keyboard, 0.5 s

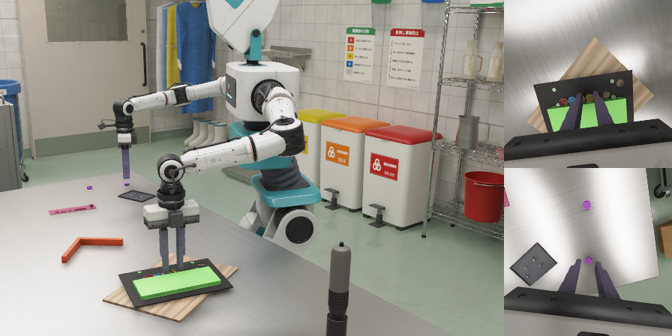R -478 594 2026, 0 100 -1, -20 0 98, 34. L -192 611 1256, 0 100 0, 91 0 42, 26. Base. Camera 1400, 0 27 96, 100 -1 0

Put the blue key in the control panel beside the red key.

L> r7 s1 x1
